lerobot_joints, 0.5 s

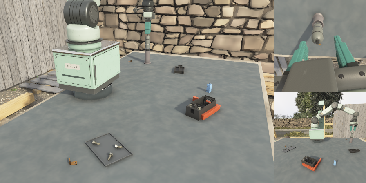R joints -95 53 -23 70 22 61 55, 81 569 222, -1 0 -100, 25 -97 0, 58. Camera 638 -919 476, -36 84 -40, 92 39 -1
{"j1.pos": -94.7, "j2.pos": 53.2, "j3.pos": -23.3, "j4.pos": 69.9, "j5.pos": 21.6, "j6.pos": 61.1, "j7.pos": 55.1, "grip.pos": 61}

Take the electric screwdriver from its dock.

{"j1.pos": -94.2, "j2.pos": 58.0, "j3.pos": -21.8, "j4.pos": 68.2, "j5.pos": 22.1, "j6.pos": 58.0, "j7.pos": 54.9, "grip.pos": 61}
